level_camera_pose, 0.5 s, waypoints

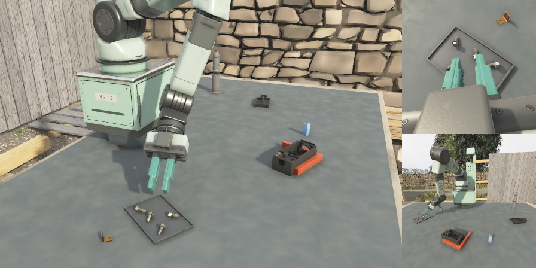R -98 412 660, -15 64 -75, -99 -5 16, 22. Camera 476, 0 40 92, 100 1 0
R476603415485564425401495516022

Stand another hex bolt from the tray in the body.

R472610409481562424403500524022
